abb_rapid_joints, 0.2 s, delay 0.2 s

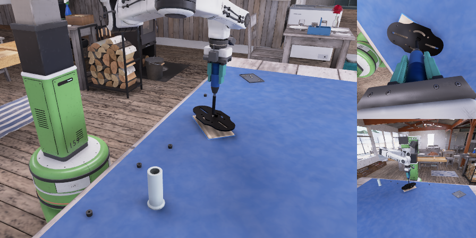R joints 38 104 -100 122 -84 74 -1, 657 121 203, 0 -1 -100, 99 -14 0, 35. Torso joints 391. Base. Camera 951 -876 557, -37 81 -46, 91 41 0
MoveAbsJ [38.4,103.8,-100.5,122.0,-83.7,74.0,-0.6], vmax, fine, tool0;
g_MoveTo 35.2;
Set_torso [390.9];
Set_base [0.0,0.0,0.0];

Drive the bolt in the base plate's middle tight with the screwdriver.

MoveAbsJ [38.3,103.9,-100.6,121.9,-83.5,74.3,-0.6], vmax, fine, tool0;
g_MoveTo 25.3;
Set_base [0.0,-0.1,0.0];
